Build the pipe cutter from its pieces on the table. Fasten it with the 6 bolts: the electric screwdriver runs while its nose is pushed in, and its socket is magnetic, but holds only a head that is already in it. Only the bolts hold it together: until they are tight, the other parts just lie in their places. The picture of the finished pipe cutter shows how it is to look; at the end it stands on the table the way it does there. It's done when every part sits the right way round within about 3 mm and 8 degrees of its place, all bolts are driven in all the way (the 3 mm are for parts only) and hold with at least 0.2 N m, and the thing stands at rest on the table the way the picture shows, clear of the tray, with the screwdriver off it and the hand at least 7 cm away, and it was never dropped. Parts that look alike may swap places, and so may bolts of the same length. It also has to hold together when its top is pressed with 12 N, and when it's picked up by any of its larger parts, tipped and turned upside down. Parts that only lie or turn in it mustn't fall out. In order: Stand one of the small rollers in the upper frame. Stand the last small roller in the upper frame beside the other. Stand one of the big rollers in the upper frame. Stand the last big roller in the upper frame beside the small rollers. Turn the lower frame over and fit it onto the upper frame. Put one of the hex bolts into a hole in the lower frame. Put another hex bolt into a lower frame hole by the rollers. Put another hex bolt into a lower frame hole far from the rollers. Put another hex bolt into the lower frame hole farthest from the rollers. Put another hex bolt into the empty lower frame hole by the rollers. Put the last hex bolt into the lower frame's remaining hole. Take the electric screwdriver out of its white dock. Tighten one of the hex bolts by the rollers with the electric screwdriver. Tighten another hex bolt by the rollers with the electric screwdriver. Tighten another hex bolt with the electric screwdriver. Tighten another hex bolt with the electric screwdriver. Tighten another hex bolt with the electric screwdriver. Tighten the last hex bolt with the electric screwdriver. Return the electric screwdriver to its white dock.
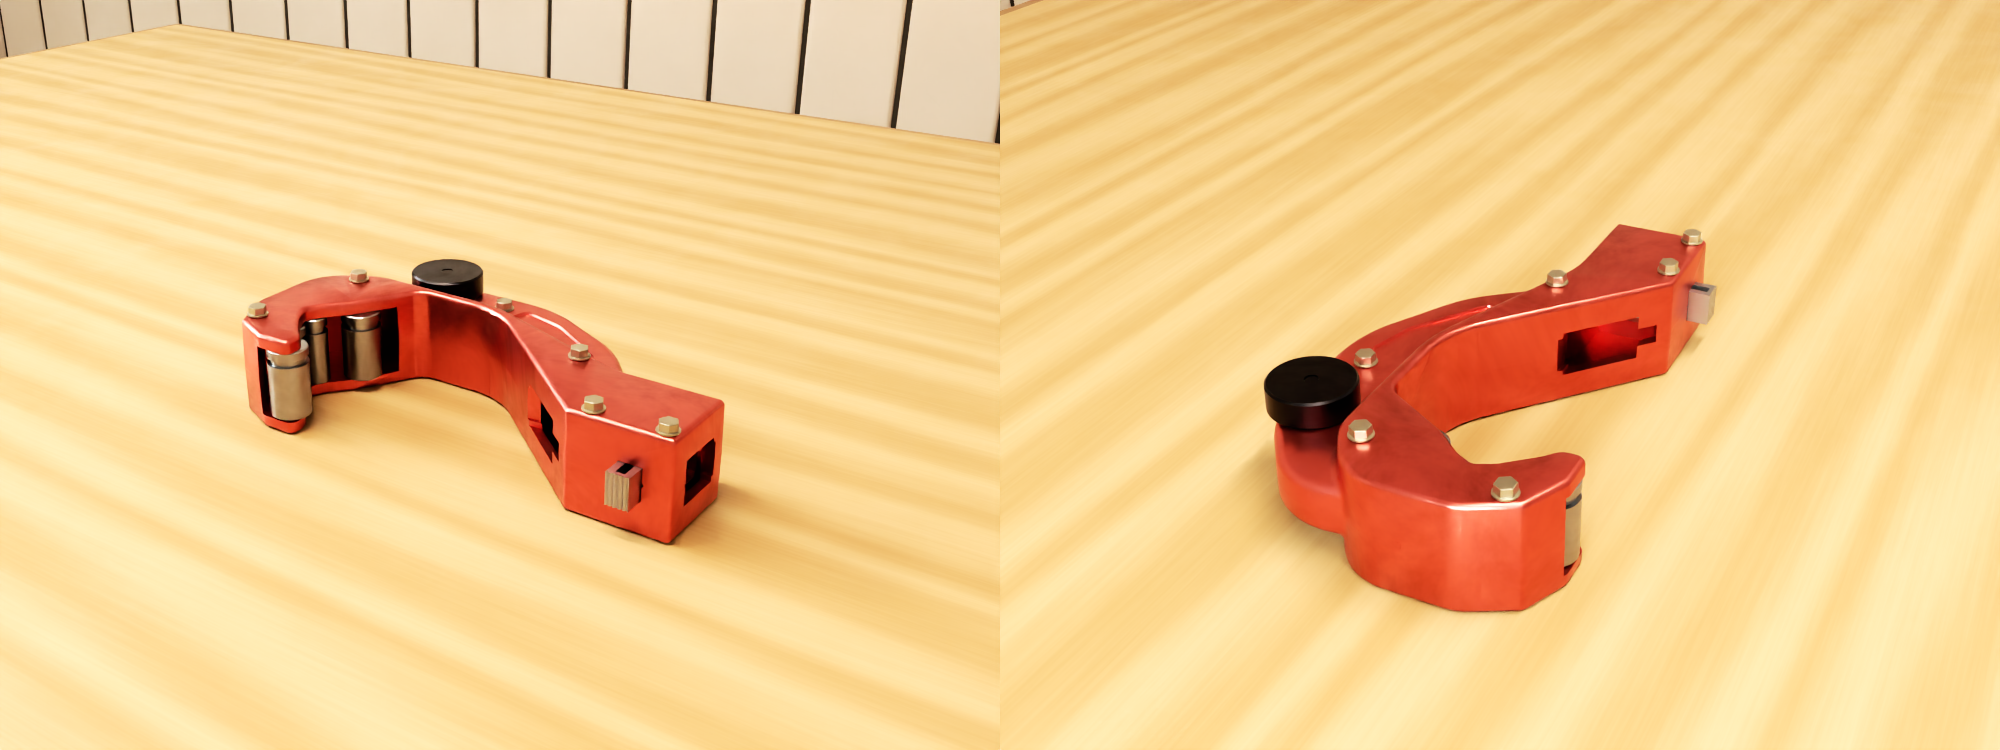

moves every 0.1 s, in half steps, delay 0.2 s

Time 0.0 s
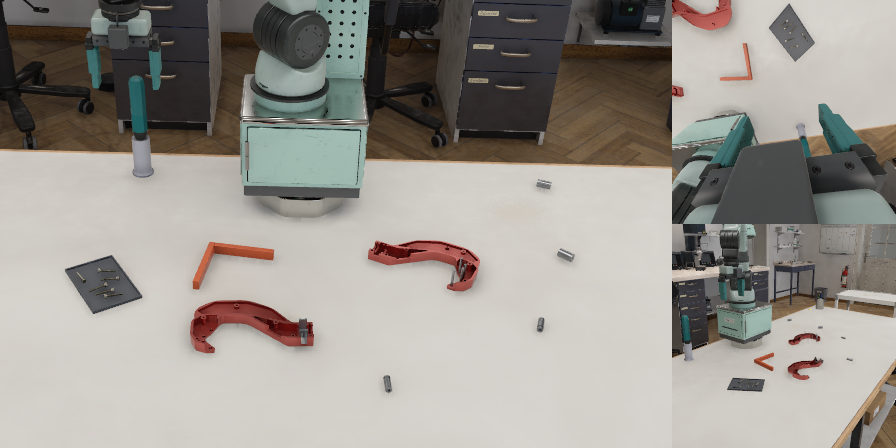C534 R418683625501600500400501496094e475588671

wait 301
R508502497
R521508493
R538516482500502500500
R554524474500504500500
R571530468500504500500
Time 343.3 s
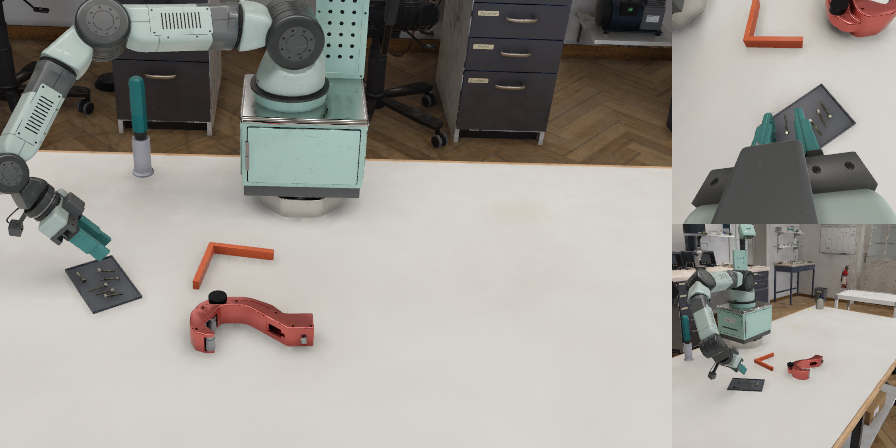C534 R406760603569572509514499401030e402670656

R500512500502500499495
hold
R501502497501498502495
hold
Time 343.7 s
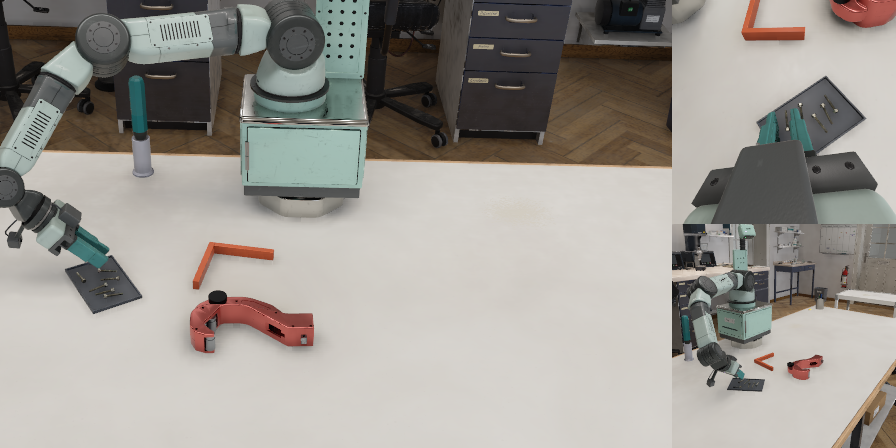C534 R405765604571570510514500401020e402677654

R500500500500500500500
hold
hold
hold
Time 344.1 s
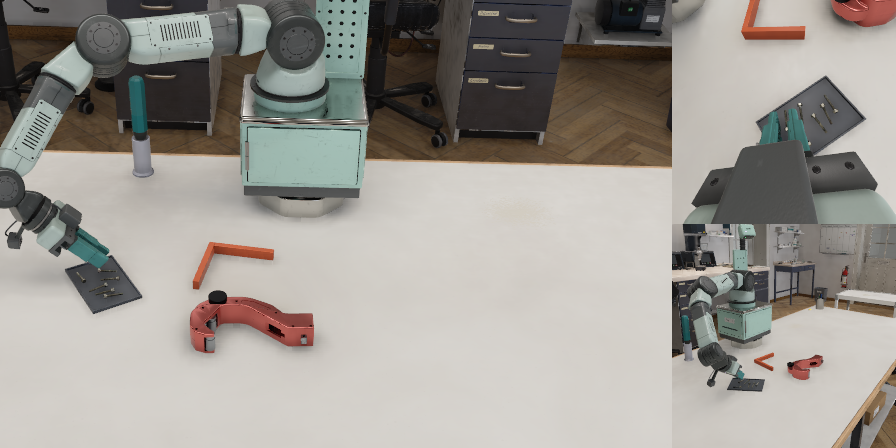C534 R405765604571570510514500401015e402677653

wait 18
R502502499500502500500
R502504499
R500508500501504502500
R498512501
R499512503500502500500
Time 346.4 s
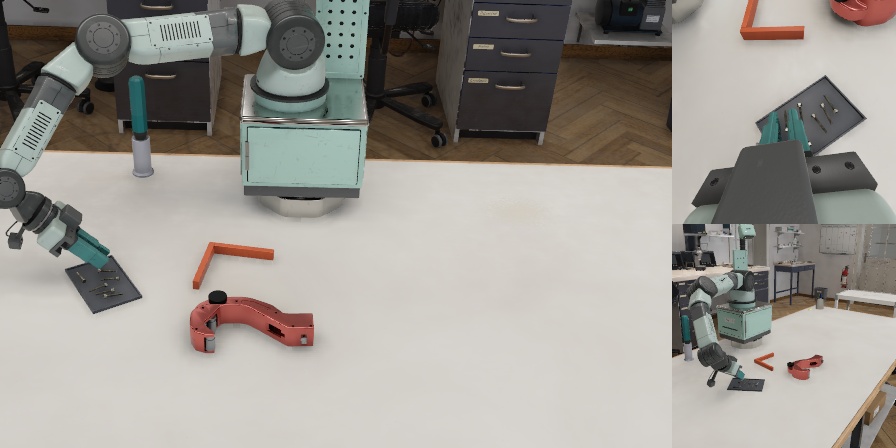C534 R406765603571570509513500401015e402678654

R500512500
R500512500
R500512500
R500510500
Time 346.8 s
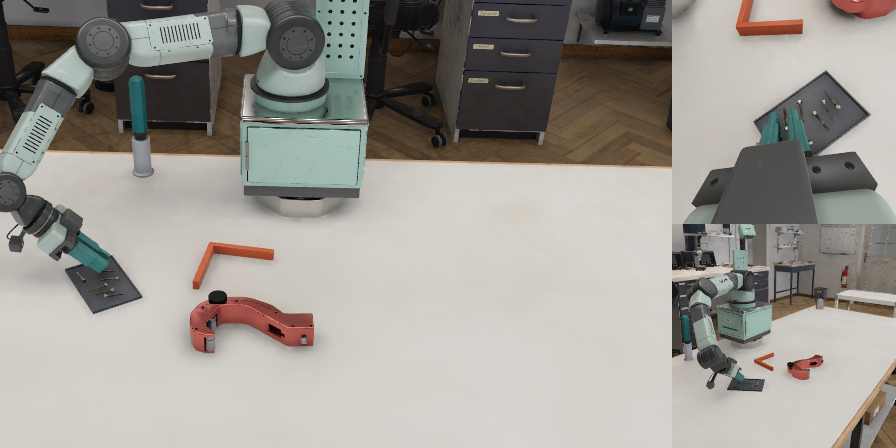C534 R406768604571570508512500401015e402679654

R500508500
hold
hold
hold
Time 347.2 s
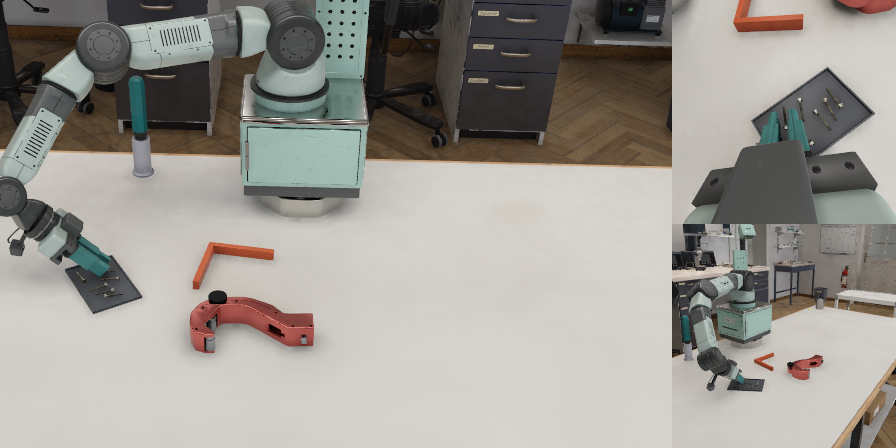C534 R406770604571570508512500401015e402681653

R502502499
hold
R500500500
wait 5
R500500500500500500494
hold
hold
R500500500500500500496
hold
hold
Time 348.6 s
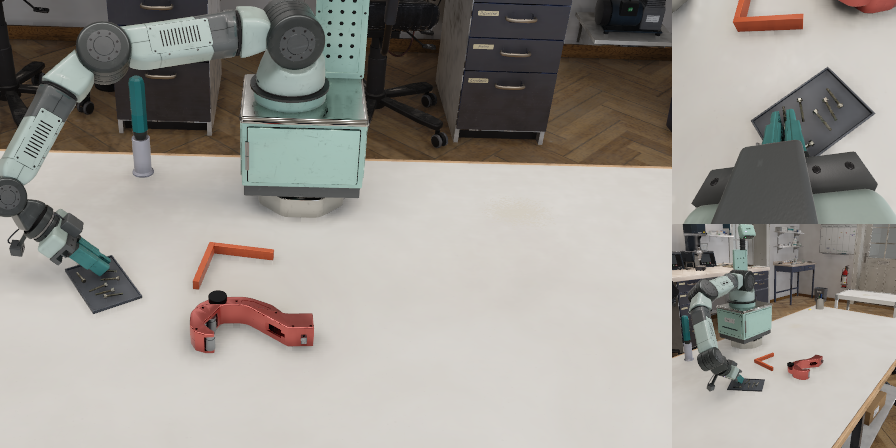C534 R406770604571570508512500401009e402681653

R500500500500500500497
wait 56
R500492500
R502480499
R500466500
R499454498
R511444494499502509500
